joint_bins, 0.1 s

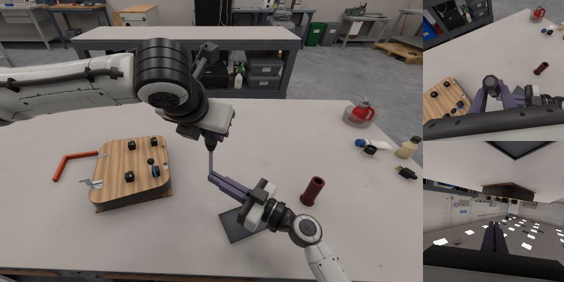R joints -1 12 -17 103 90 -37 104, 497 8 157, 57 82 -1, -82 57 0, 3. L joints 95 27 -83 113 64 -82 66, 514 10 305, 57 -21 -79, -36 -93 -1, 31. Torso joints 377. Base. Camera 154 3 595, 76 2 -65, 3 -100 0

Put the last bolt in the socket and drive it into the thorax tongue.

128 128 128 128 128 128 128 11 129 121 127 126 125 118 144 42 128 128 128 128
